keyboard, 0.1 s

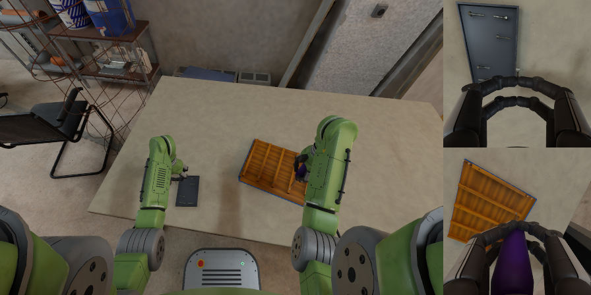R 310 640 310, 0 100 -1, 8 -1 -100, 0, tips 20 -5 143, 18 7 144, -18 12 145, -18 -19 146. L -206 777 362, -1 100 3, -100 -1 -1, 0, tips 18 7 130, 18 -6 130, -18 -6 130, -18 6 130. Base. Head 0 56. Camera 1582, 0 83 56, 100 0 0

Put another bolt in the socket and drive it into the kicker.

L> r1 e10
